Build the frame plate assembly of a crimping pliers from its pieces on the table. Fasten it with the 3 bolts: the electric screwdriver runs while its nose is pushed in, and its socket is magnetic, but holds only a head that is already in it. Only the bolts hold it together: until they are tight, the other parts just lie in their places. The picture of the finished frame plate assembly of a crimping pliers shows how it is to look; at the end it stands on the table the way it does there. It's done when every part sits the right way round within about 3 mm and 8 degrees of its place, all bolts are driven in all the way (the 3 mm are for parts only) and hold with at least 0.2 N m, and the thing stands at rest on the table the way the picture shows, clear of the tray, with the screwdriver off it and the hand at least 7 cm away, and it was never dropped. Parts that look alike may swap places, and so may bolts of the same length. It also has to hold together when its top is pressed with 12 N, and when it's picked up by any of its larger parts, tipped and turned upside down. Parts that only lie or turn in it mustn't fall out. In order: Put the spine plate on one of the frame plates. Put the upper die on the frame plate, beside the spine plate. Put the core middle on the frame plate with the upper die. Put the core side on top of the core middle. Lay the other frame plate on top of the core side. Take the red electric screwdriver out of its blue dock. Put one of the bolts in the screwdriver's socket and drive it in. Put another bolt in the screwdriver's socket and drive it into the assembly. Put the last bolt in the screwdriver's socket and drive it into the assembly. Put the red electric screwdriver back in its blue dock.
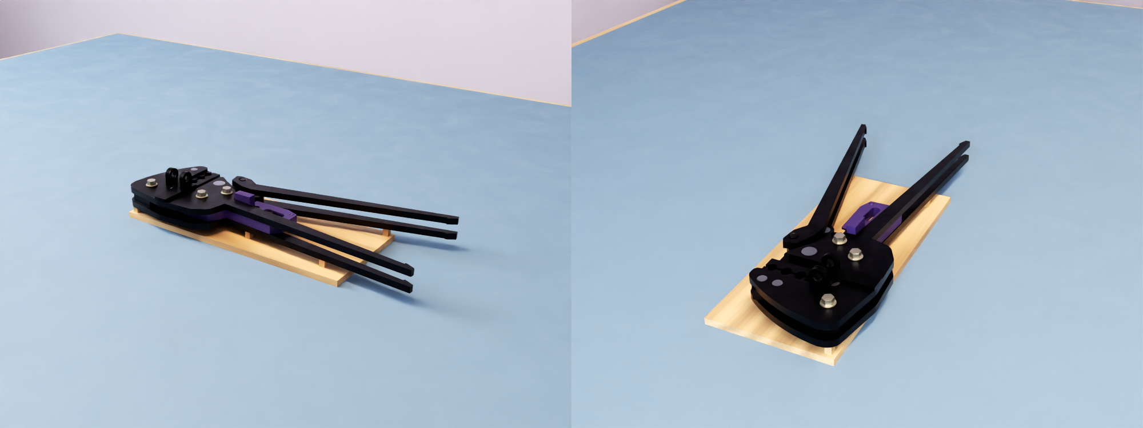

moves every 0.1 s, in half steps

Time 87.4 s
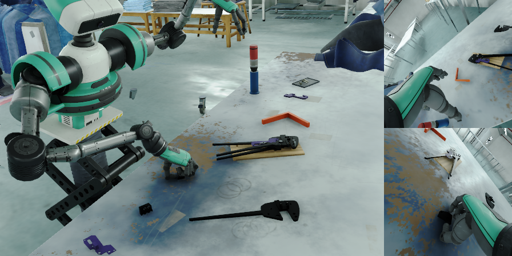C526 R474678535500600500599499513019t516523607i517570608m506544575r490540567l478539560e379621484 L526587647500600500414500551096t515512623i521394624m504394625r487393622l472396602e469599705

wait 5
R500502500
R500504500i500500499
hold
hold
hold
Rt501502500i500499501
R500504500t501501500
Rt501504499i501496499m501500498r500501498l501500499
R498504500t501507498i501494498m501500497r500500497l501500497
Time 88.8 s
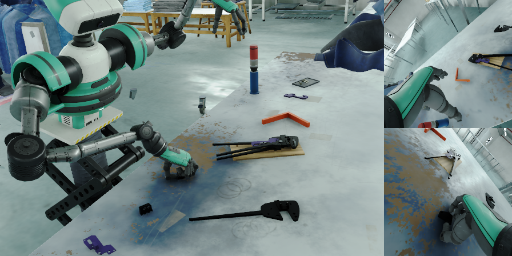C526 R474678535501600500599499513017t517525606i517569607m506544574r490540566l479539559e379621484 L526587647500600500414500551096t515512623i521394624m504394625r487393622l472396602e469599705

Rt501508498i501493498m500500497r500500497
Rt501507499i501495499m500500497r500500497l501500497
Rt500505499i500496499m500500497r500500497l501500497
R500502500m500500497r500500497
